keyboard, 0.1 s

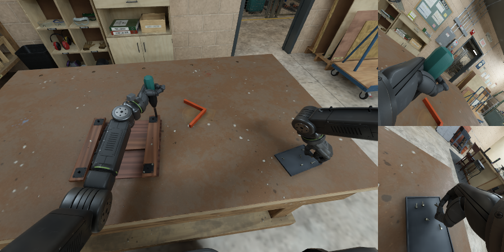R 464 566 336, 0 100 0, 92 0 -38, 0, tips 15 33 91, 16 44 91, 6 37 56, -9 35 50, -18 34 45. L -100 408 564, 93 -1 37, 37 8 -93, 0, tips 14 -38 97, 18 -20 93, 6 -34 63, -8 -32 62, -19 -31 60. Base. Camera 595, 0 75 66, 100 0 0

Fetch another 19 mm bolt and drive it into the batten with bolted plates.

-
